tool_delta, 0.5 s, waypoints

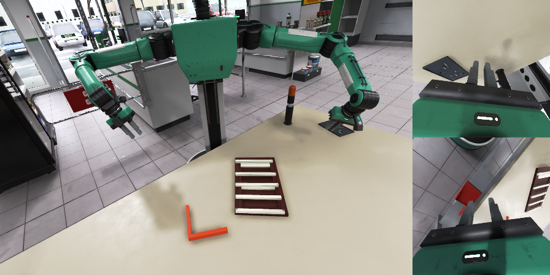R -372 453 772, 41 91 0, 91 -41 1, 33. L 542 555 834, -19 87 46, -94 -30 18, 13. Base. Camera 643, -6 55 83, 99 11 0

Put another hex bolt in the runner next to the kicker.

R500500500500500500500 L361411563513466462500
